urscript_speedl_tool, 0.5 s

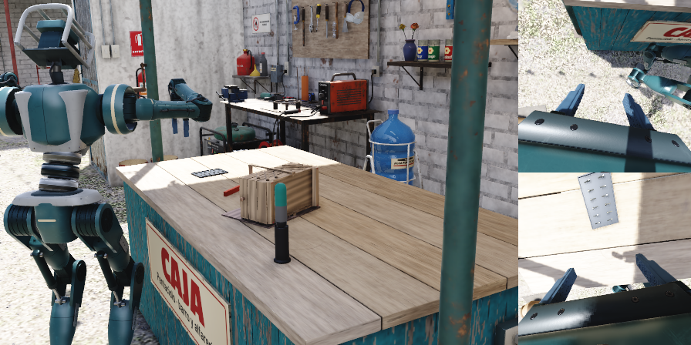R -363 392 2374, 0 100 0, 54 0 -84, 108. L -1000 326 2322, 33 94 8, 24 0 -97, 69. Base. Camera 599, -1 24 97, 100 3 0

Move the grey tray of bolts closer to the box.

speedl(in_tool([0.031, 0.002, 0.026, 0.00, 0.00, 0.00]), a=5) # right
rq_move(6) # right
speedl(in_tool([0.000, 0.000, 0.000, 0.00, 0.00, 0.00]), a=5) # left
rq_move(94) # left
set_base([0.000, 0.000, 0.000])
